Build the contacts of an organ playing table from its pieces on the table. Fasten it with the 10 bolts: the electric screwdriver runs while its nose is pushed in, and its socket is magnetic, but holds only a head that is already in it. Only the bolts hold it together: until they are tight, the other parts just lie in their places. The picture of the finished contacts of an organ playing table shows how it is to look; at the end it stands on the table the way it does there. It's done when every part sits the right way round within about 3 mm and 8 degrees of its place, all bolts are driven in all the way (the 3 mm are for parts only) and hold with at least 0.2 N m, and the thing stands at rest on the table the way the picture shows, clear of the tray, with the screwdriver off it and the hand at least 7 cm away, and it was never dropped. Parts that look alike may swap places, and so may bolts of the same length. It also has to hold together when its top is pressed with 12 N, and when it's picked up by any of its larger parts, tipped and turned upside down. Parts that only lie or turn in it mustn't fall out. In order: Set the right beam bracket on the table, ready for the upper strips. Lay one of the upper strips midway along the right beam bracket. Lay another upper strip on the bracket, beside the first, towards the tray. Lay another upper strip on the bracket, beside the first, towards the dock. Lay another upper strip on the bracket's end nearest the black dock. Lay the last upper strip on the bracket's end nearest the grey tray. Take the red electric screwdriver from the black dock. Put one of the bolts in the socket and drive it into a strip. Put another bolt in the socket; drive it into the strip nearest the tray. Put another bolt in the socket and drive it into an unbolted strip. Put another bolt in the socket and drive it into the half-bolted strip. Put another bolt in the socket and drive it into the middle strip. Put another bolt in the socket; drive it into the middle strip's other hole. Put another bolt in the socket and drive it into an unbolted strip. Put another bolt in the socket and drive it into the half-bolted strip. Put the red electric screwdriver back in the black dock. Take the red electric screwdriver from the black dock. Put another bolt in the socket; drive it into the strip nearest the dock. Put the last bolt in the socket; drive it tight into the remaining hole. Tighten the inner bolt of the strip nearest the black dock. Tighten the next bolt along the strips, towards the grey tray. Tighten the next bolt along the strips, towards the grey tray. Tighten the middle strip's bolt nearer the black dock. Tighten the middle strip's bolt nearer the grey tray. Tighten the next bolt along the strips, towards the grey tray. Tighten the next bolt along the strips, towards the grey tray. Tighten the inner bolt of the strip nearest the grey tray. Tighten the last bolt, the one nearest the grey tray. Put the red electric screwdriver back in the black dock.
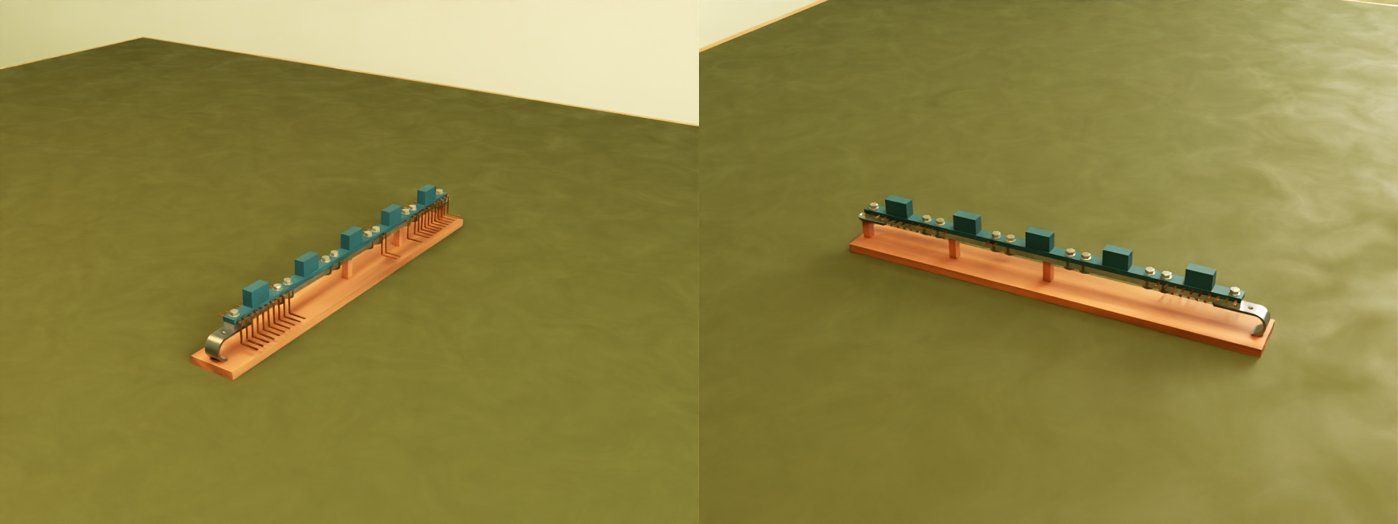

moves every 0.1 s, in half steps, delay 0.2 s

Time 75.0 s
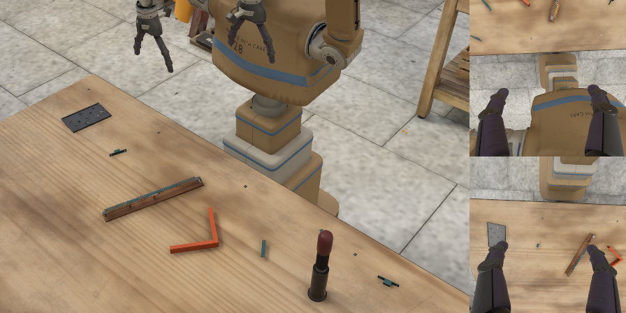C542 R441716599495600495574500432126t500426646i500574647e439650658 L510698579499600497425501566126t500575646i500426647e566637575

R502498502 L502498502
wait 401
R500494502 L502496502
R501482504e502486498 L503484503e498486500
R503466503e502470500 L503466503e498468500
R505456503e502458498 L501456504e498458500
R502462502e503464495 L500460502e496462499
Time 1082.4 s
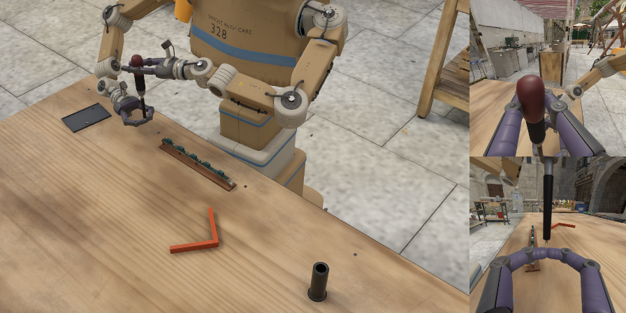C542 R422772593561510422421500438000t500493629i500504630e396732698 L424718601410508543543497590009t500487648i500461657e537720544

R562498456513496514500 L578506443t513457463i486558487
R571500448518494517500 L578510443t513457463i486556487e586496473
R578502445518492517500 L580512442t513457463i486556487
R581502446518492517500 L580514442t513457463i486556487
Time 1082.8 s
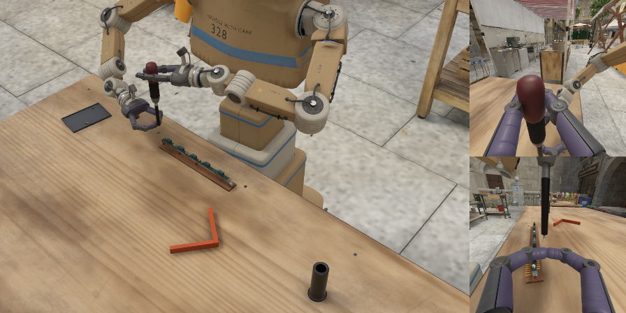C542 R432773586562520424422499437000t500493629i500504630e394732694 L437719592410508543543497590008t500487648i500463657e550720538

R580502444518492517500 L580514442t513457463i486556487
R578502445518492517500 L582514442t513457463i486556487e593482495
R578504445518492517500 L583514439500502498500t513457463i486556487
R576504445518492517500 L581514440t513457463i486556487
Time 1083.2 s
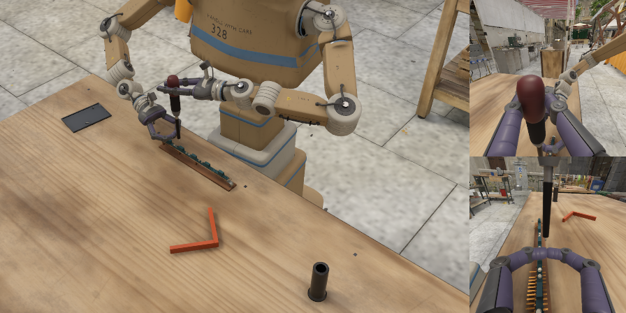C542 R449774574563536431426499432000t500493629i500504630e395735680 L453723579410508543543497590008t500487648i500463657e570719535

R575504447517492515500 L577514447t513457463i486555487
R571504450515492513500 L567514451t513457463i486555488
R557510461511494512500 L551518462t513457463i486555488
R539514473508496509500 L534520476t513457463i486555488
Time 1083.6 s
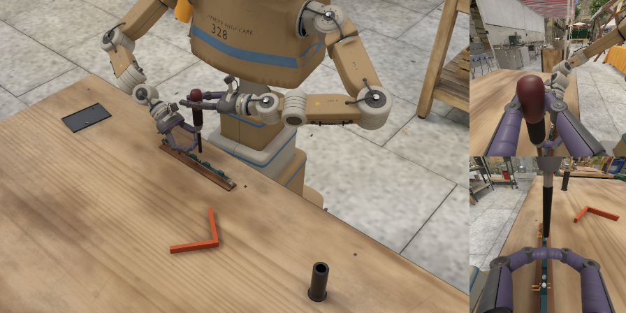C542 R464776562562550440431500428000t500493629i500504630e401737661 L470726567410508543543497590007t500487648i500463657e589715536

R521512485 L520516488t513457463i486556488
R509508494 L509508496t513457463i486556488
L504502499t513457463i486557487
Lt513457463i486557487
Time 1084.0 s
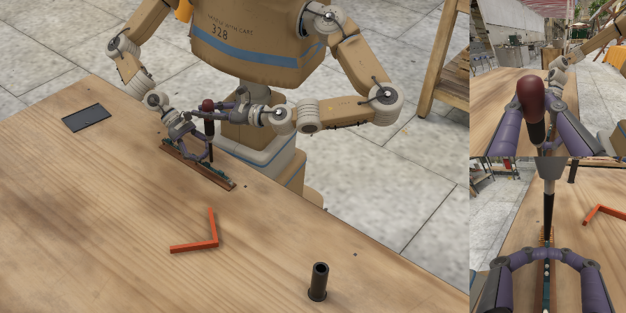C542 R472779557561556444433500426000t500493629i500504630e407736649 L476730562410508543543497590009t500487648i500461657e597714539

Lt513457463i486557487
Lt513457463i486556487
Lt513457463i486556487
Lt513457463i486556487
Lt513457463i486556487
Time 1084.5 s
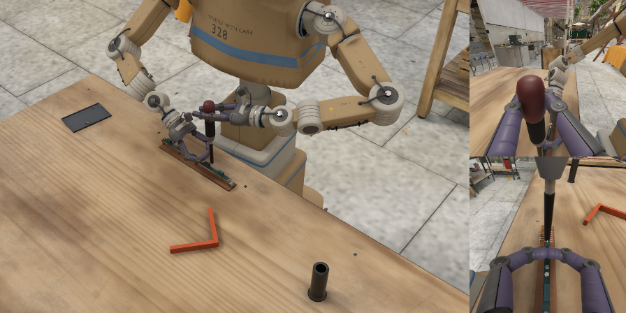C542 R472779556561556444433500426000t500493629i500504630e407737649 L477731562410508543543497590008t500487648i500463657e598714539

Lt513457463i486555487
Lt513457463i486555488
Lt513457463i486555488
Lt513457463i486555488
Lt513457463i486556488
Lt513457463i486556488
Lt513457463i486557487
Lt513457463i486557487
Lt513458463i486557487
Lt513457463i486556487
Lt513458463i486556487
Lt513458463i486556487
Lt513458463i486556487
Lt513458463i486556487
Lt513458464i486556488
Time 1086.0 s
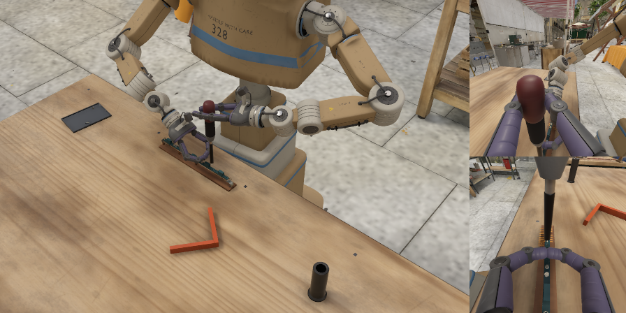C542 R472779556561556444433500426000t500493629i500504630e407737649 L477731562410508543543497590007t500487648i500463657e598714539

Lt513458464i486555488
Lt513458463i486556488
Lt513457463i486557487
Lt513458463i486557487
Lt513458463i486557487
Lt513458463i486556487
Lt513458464i486556487
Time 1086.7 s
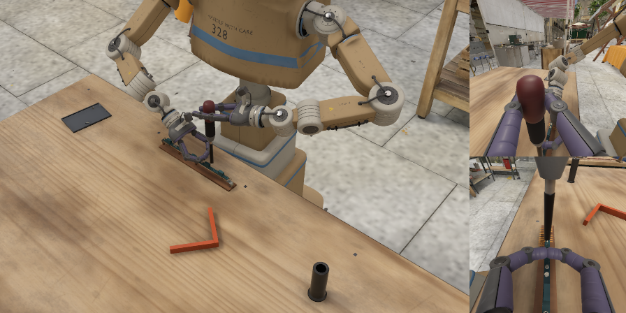C542 R472779556561556444433500426000t500493629i500504630e407737649 L477731562410508543543497590007t500487648i500463657e598714539

Lt513458464i486556487
Lt513458463i486556487
Lt513457463i486555487
Lt513458463i486555488
Lt513458463i486555488
Lt513458463i486555488
Lt513458464i486556488
Lt513458464i486556488
Lt513458463i486557487
Lt513457463i486557487
Lt513457463i486557487
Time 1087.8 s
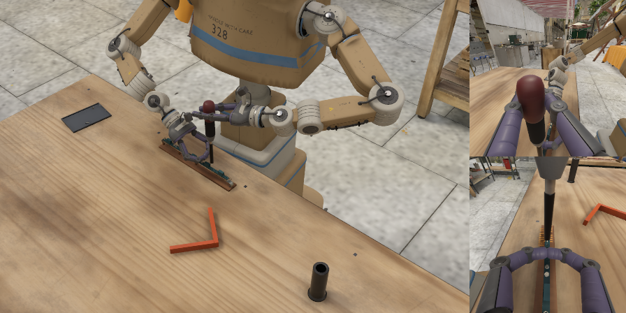C542 R472779556561556444433500426000t500493629i500504630e407737649 L477731562410508543543497590008t500487648i500462657e598714539

Lt513458463i486556487
Lt513457463i486556487
Lt513458463i486556487
Lt513458463i486556487
Lt513458463i486556487
Lt513458463i486556488
Lt513458464i486556488
Lt513458464i486556488
Lt513458463i486558487
L500500502t513457463i486558487
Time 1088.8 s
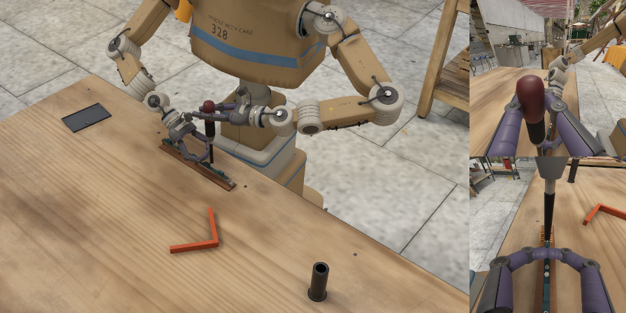C542 R472779556561556444433500426000t500493629i500504630e407737649 L477731562410508543543497590010t500487648i500461657e598714539

L502504502t513458463i486558487
L502508500t513458463i486557487
L504510499t513458463i486557487
L502508500t513458463i486557487
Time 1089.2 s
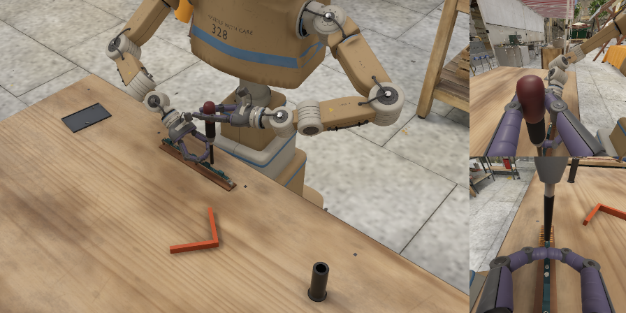C542 R472779556561556444433500426000t500493629i500504630e407737649 L477732562410508543543497590008t500487648i500462657e598714539

L500504502t513458464i486557487
L500500502t513458464i486557487
L500498502t513458463i486557487
Lt513457463i486557487
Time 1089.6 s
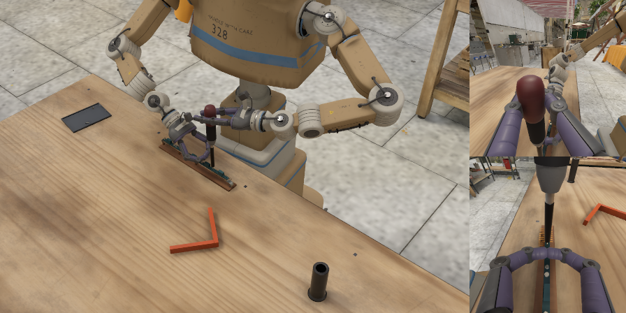C542 R472779556561556444433500426000t500493629i500504630e407737649 L477734561410508543543497590008t500487648i500462657e598715540

Lt513458463i486557487
Lt513458463i486557487
Lt513458463i486557487
Lt513458463i486557487
Lt513458464i486558487
Lt513458463i486558486
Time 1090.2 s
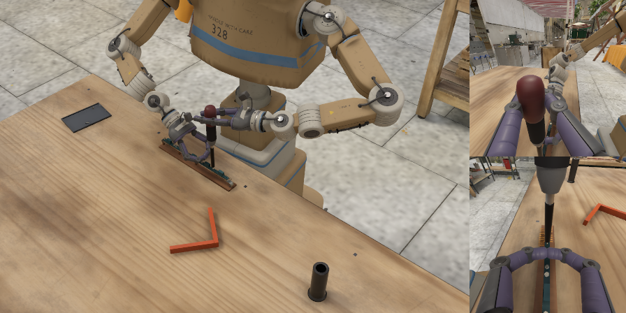C542 R472779556561556444433500426000t500493629i500504630e407737649 L478734561410508543543497590008t500486647i500462657e598715540

Lt513458463i486558486
Lt513458463i486558486
Lt513458464i486557486
Lt513458464i486557486
Lt513458463i486556487
Lt513457463i486556487
Lt513457463i486556487
Lt513458463i486556487
Lt513457463i486556487
Lt513458463i486557487
Lt513458463i486556487
Lt513458463i486556487
L499498504t513458463i486556487
L495502505t513458464i486556487
L495506505t513458464i486556487
Lt513458463i486556487
L502502502t513457463i486556487
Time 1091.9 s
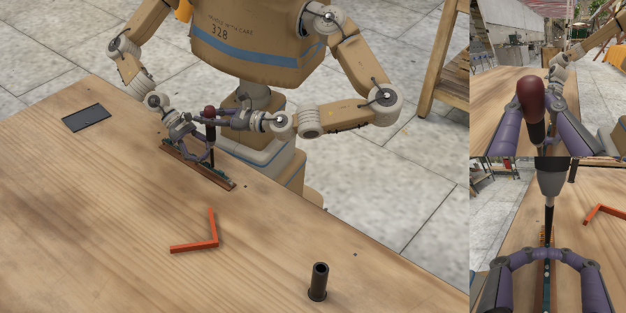C542 R472779556561556444433500426000t500493629i500504630e407737649 L477735561410508543543497590008t500487648i500463657e598715540

Lt513457463i486556487
Lt513458463i486555487
Lt513457463i486555487
Lt513458463i486555488
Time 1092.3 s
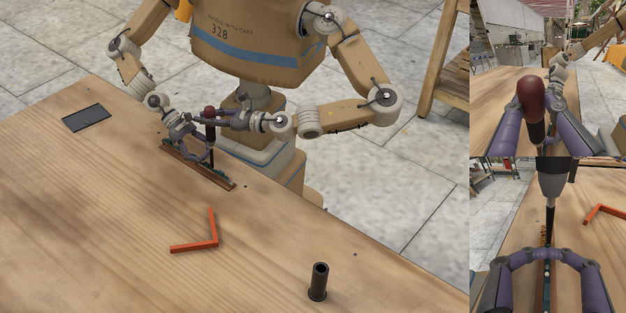C542 R472779556561556444433500426000t500493629i500504630e407737649 L477735561410509543543497590008t500487648i500463657e597716540

Lt513458463i486554488
Lt513458463i486554488
Lt513458464i486555488
Lt513458464i486555488
Lt513458463i486555488
Lt513457463i486555488
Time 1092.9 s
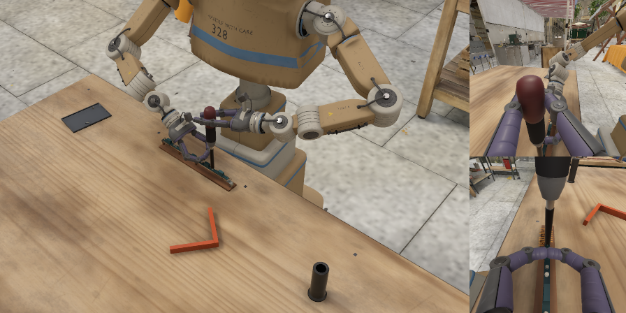C542 R472779556561556444433500426000t500493629i500504630e407737649 L477736561410508543543497590008t500487648i500462657e597716540

Lt513457463i486555488
Lt513458463i486555488
Lt513458463i486555488
Lt513458463i486555488
Lt513458464i486555488
Lt513458464i486555488
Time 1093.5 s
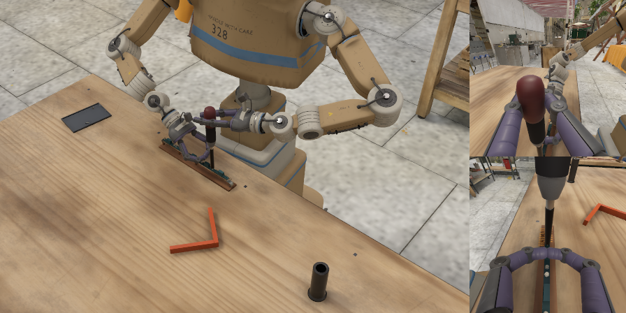C542 R472779556561556444433500426000t500493629i500504630e407737649 L477736561410508543543497590007t500486647i500462657e597716540

Lt513458463i486555488
Lt513457463i486555488
Lt513457463i486555488
Lt513458463i486555488
Lt513457463i486555488
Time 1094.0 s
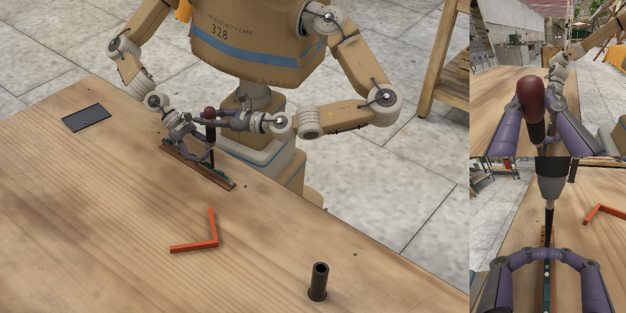C542 R472779556561556444433500426000t500493629i500504630e407737649 L477735561410508543543497590008t500487648i500463657e597716540

Lt513458463i486555488
Lt513458463i486555488
Lt513458463i486555488
Lt513458463i486555488
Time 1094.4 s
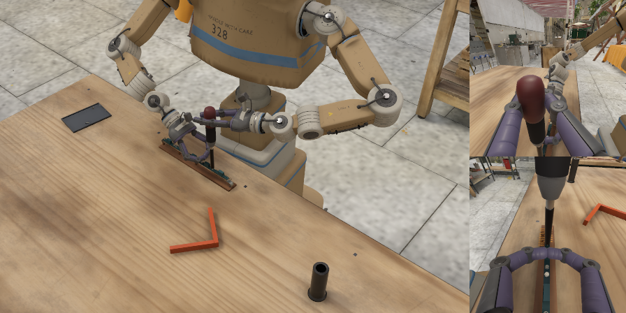C542 R472779556561556444433500426000t500493629i500504630e407737649 L477735561410508543543497590008t500487648i500463657e597716540

Lt513458464i486555488
Lt513458464i486555488
Lt513458463i486555488
Lt513457463i486554488
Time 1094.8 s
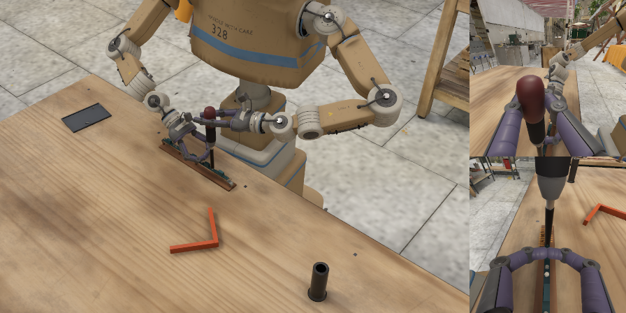C542 R472779556561556444433500426000t500493629i500504630e407737649 L477735561410508543543497590008t500487648i500462657e597716540

Lt513458463i486554488
Lt513458463i486554488
Lt513458463i486554489
Lt513458464i486554489
Lt513458464i486554489
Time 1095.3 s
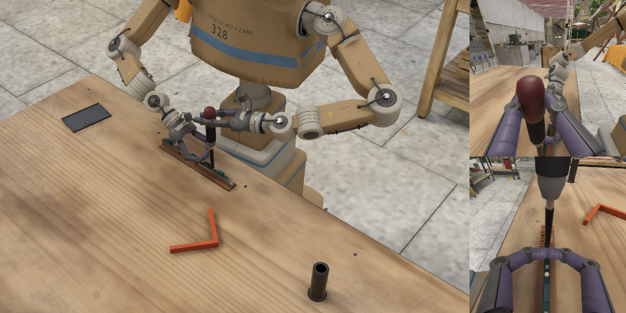C542 R472779556561556444433500426000t500493629i500504630e407737649 L477736561410508543543497590008t500486647i500461657e597716540

Lt513458463i486556489
Lt513458463i486556488
Lt513458463i486557488
Lt513458464i486557488
Lt513459464i486556488
Lt513458464i486556488
Lt513458464i486556488
Lt513458463i486556488
Lt513458464i486556488
Lt513458463i486556488
Lt513458463i486556488
L500498502t513458464i486556488
L500502502t513458464i486556488
L501504504t513458464i486556488
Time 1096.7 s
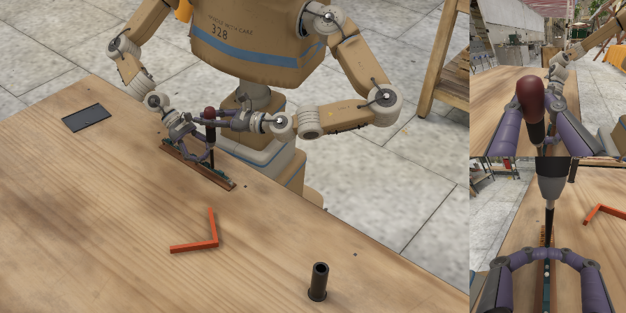C542 R472779556561556444433500426000t500493629i500504630e407737649 L477735561410508543543497590008t500486647i500462657e597716540

Lt513458463i486556488
Lt513458463i486556488
Lt513458463i486556488
Lt513459464i486556488
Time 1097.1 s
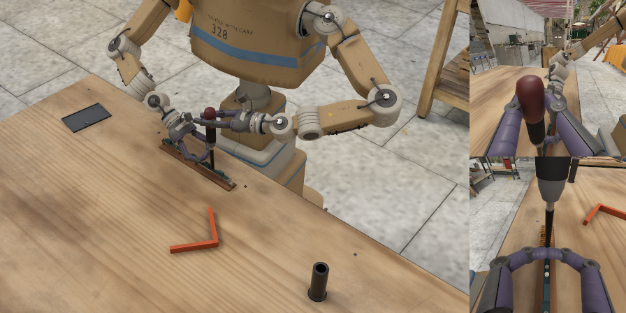C542 R472779556561556444433500426000t500493629i500504630e407737649 L477736561410508543543497590008t500486648i500462657e598716540

Lt513458463i486557488
Lt513459464i486557488
Lt513458464i486557488
Lt513458464i486558487
Lt513458464i486558487
Lt513458464i486558487
Lt513457463i486557487
Lt513458463i486556487
Lt513457463i486556487
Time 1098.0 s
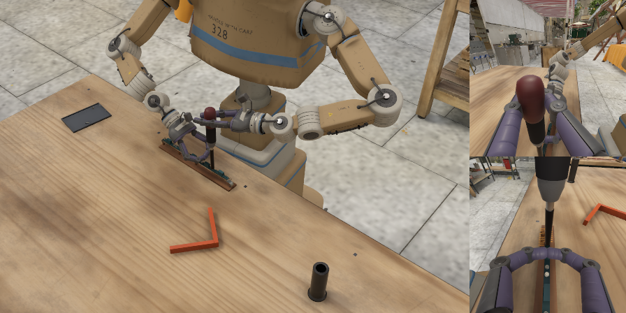C542 R472779556561556444433500426000t500493629i500504630e407737649 L477736561410508543543497590008t500487648i500463657e598716540

Lt513458463i486556487
Lt513458463i486556487
Lt513458463i486556488
Lt513458464i486555488
Lt513458463i486556488
Lt513458463i486557488
Lt513458464i486557488
Lt513458463i486557487
Lt513458463i486558487
L498504502t513458464i486558487
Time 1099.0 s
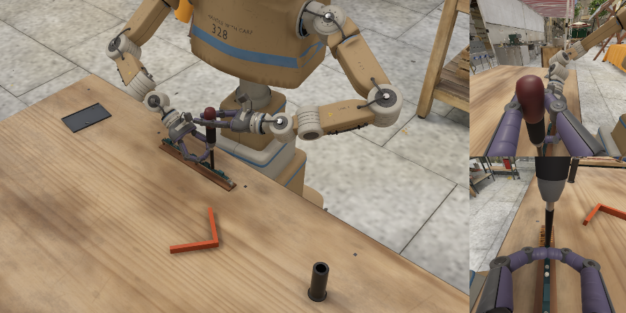C542 R472779556561556444433500426000t500493629i500504630e407737649 L477736561410508543543497590009t500486648i500461657e598716540

L498506502t513458463i486556487
L501506504t513458463i486556487
L501504504t513458464i486556487
Lt513458463i486556488
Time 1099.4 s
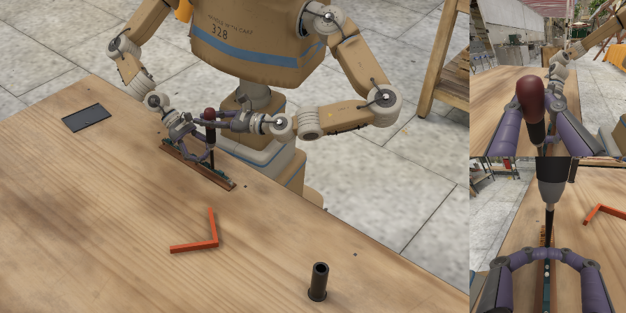C542 R472779556561556444433500426000t500493629i500504630e407737649 L477737561410508543543497590008t500487648i500463657e597716540

Lt513458463i486555488
L500504502t513458464i486556488
Lt513458464i486557488
Lt513458463i486557488
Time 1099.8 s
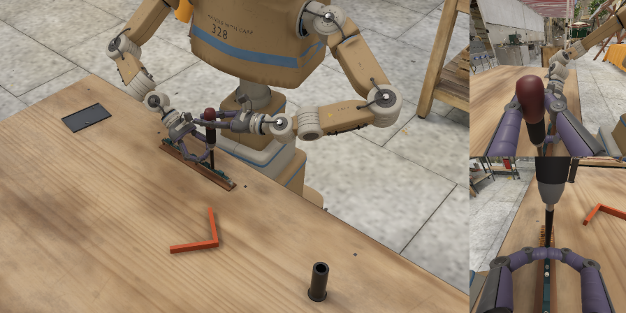C542 R472779556561556444433500426000t500493629i500504630e407737649 L477737561410508543543498590008t500486648i500461657e597716540

Lt513458464i486557487
Lt513458463i486558487
Lt513458463i486558487
Lt513458464i486556487
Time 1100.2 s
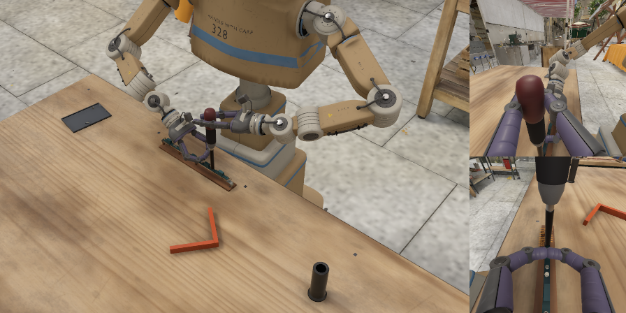C542 R472779556561556444433500426000t500493629i500504630e407737649 L477737561410508543543498590009t500486648i500461657e597716540

Lt513458464i486556487
Lt513458463i486556487
Lt513458464i486556488
Lt513458464i486555488
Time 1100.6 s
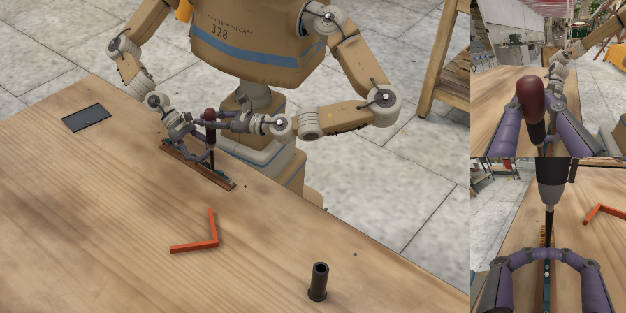C542 R472779556561556444433500426000t500493629i500504630e407737649 L477737561410508543543498590008t500487648i500463657e597716540

Lt513458463i486555488
Lt513458463i486557488
Lt513458464i486557488
Lt513459464i486557487
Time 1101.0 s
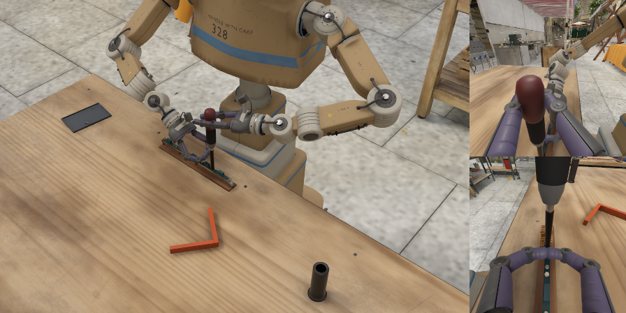C542 R472779556561556444433500426000t500493629i500504630e407737649 L477737561410508543543497590009t500487648i500461657e597716540

Lt513458463i486558487
Lt513458464i486557487
Lt513458464i486556487
Lt513458464i486556487
Lt513458463i486555488
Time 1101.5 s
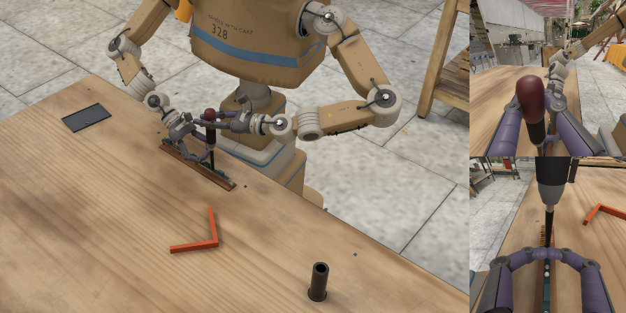C542 R472779556561556444433500426000t500493629i500504630e407737649 L477737561410508543543497590008t500486648i500462657e597716540

Lt513458463i486555488
Lt513458463i486555488
Lt513458463i486556488
Lt513459464i486557488
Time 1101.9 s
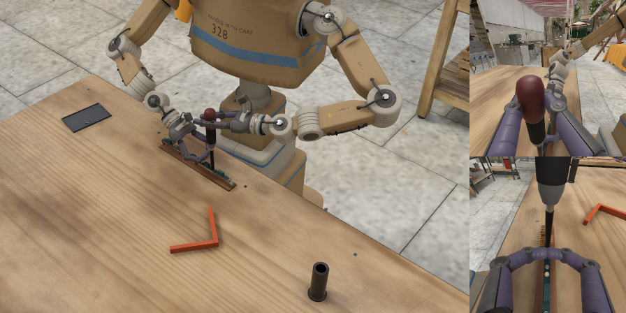C542 R472779556561556444433500426000t500493629i500504630e407737649 L477737561410508543543497590008t500486647i500462657e597716540

Lt513459464i486557488
L506498499503498503500t513458464i486557488
L514496491508498509500t513459464i486557488
L526496478515500515500t513458463i486558487
L536500468521500524500t513458464i486558487
L543502462526500527500t513458463i486558487
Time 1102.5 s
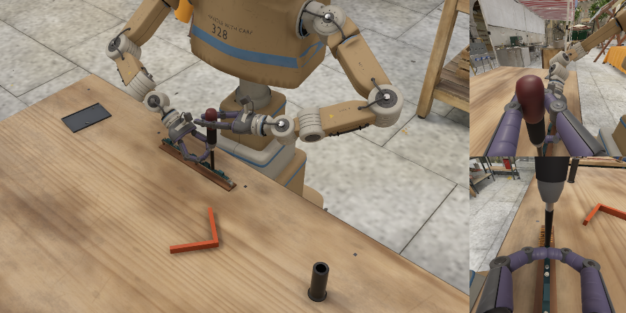C542 R472779556561556444433500426000t500493629i500504630e407737649 L478736560410505543543497590009t500487648i500461657e599717541

L547506459527500529500t513458464i486557487
L543510462524500528500t513458463i486557487
L538512467522500526500t513458463i486557487
L524502480514500516500t513458464i486557487e490526510
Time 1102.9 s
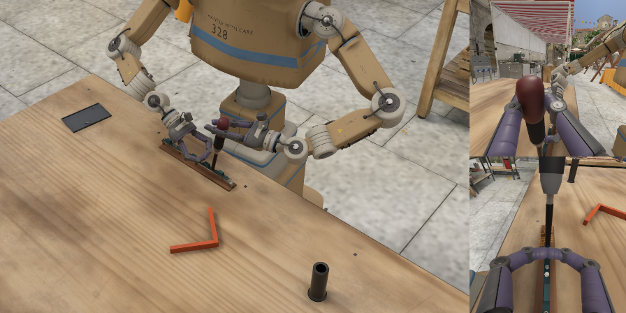C542 R472779556561556444433500426000t500493629i500504630e407737649 L487736552411482542544489589008t500487648i500462657e602723545

Re497494497 L505486497503500503500t513458463i486557487
L483470516490500490500t513458463i486557487
L464464534481500479500t513458463i486557487
R501498504 L453464547476500472500t513458463i486556487
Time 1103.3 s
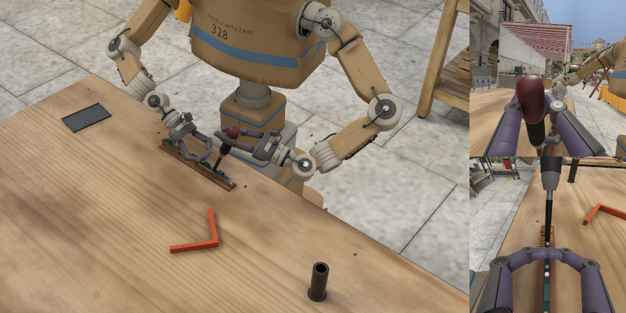C542 R472779556561556444433500426000t500493629i500504630e407736648 L493736547414468539546485588008t500487648i500462657e602727548

L450468552473500471500t513458463i486556487
L449474550471500471500t513459464i486556487
L451484547471500471500t513458463i486555488
L466490534479500478500t513459464i486555488
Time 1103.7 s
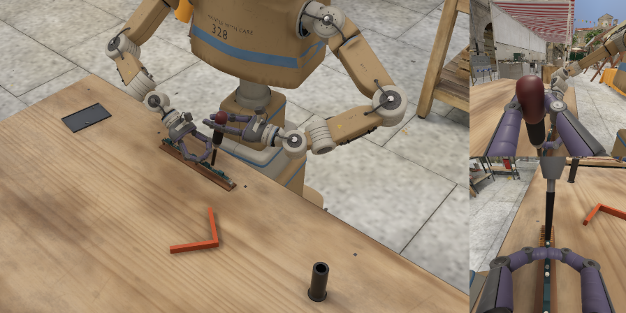C542 R472779557561556444433500426000t500493629i500504630e407736648 L483731555410489543544491590007t500486647i500463657e602718543

L487494517t513458463i486555488
Lt513459464i486556488
Lt513459464i486556488
Lt513459464i486556488
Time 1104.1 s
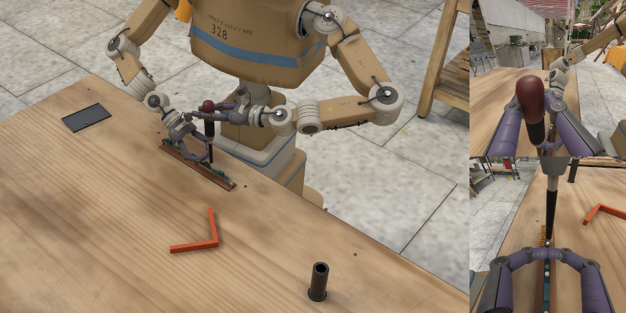C542 R472779557561556444433500426000t500493629i500504630e407736648 L476730562410508543543497590008t500486647i500462657e598714539

Lt513459464i486556488
Lt513459464i486556488
Lt513459464i486556488
Lt513459464i486556488
Lt513459464i486556488
Lt513459464i486556488
Lt513459464i486556488
Lt513459464i486556488
Lt513459464i486557488
Lt513459464i486557488
Lt513459464i486557488
Lt513459464i486558487
Lt513459464i486558487
Lt513459464i486558487
Lt513459464i486557487
Lt513459464i486556487
Lt513459464i486556487
Lt513459464i486556487
Lt513459464i486555488
Lt513459464i486555488
Lt513459464i486555488
Lt513459464i486556488
Lt513459464i486556488
Lt513459464i486556488
Lt513459464i486556488
Lt513459464i486556488
Lt513459464i486556488
Lt513459464i486556488
Lt513459464i486556488
Lt513459464i486557488
Lt513459464i486557488
Lt513459464i486557488
Lt513459464i486557487
Lt513459464i486558487
Lt513459464i486558487
Lt513459464i486556487
Lt513459464i486556487
Lt513459464i486556488
Lt513459464i486555488
Lt513459464i486555488
Lt513459464i486557488
Lt513459464i486557488
Lt513459464i486557488
Lt513459464i486557487
Lt513459464i486558487
Lt513459464i486558487
Lt513459464i486556487
Lt513459464i486556487
Lt513459464i486556488
Lt513459464i486555488
Lt513459464i486555488
Lt513459464i486556488
Lt513459464i486556488
Lt513459464i486557488
Lt513459464i486557488
Lt513459464i486557488
Lt513459464i486558487
Lt513459464i486558487
R495494507 L500492498t513459464i486558487
R487486515 L501484487t513459464i486557487
